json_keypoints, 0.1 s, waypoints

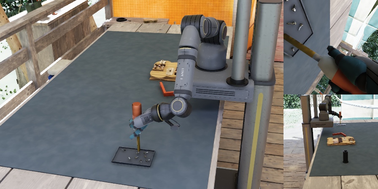R 315 440 128, 71 -59 -39, 61 79 -9, 0, tips 58 79 65, 17 26 69, 4 21 57. Base. Camera -47 1532 831, 25 -85 -46, -97 -26 -4
{"arm": {"points": [230.3, 510.8, 174.3, 308.8, 431.8, 128.6, 321.1, 447.5, 126.9], "thumb": [57.7, 79.0, 65.5], "index": [17.2, 26.5, 69.1], "middle": [3.9, 21.1, 56.8]}, "base": [0.0, 0.0, 0.000]}

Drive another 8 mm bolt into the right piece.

{"arm": {"points": [231.8, 509.5, 167.3, 310.2, 430.7, 121.0, 322.4, 446.4, 119.3], "thumb": [54.3, 79.8, 67.5], "index": [17.4, 25.6, 61.7], "middle": [4.6, 24.7, 50.7]}, "base": [0.5, -0.4, 0.000]}
